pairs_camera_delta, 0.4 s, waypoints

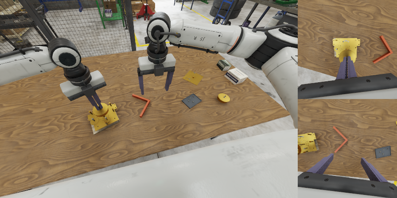R 28 -46 493, 0 59 81, 98 -17 12, 110. L -235 34 476, -5 60 80, 78 -48 41, 3. Base. Head -12 54. Camera 570, 0 -59 -81

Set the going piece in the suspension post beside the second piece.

R: position x=+0 y=+0 z=-1 | L: position x=+43 y=+27 z=+44 rotation rx=-0.2 ry=+4.8 rz=+6.2 grip=-3 | base forward=+0 left=+0 turn_left=+0.0
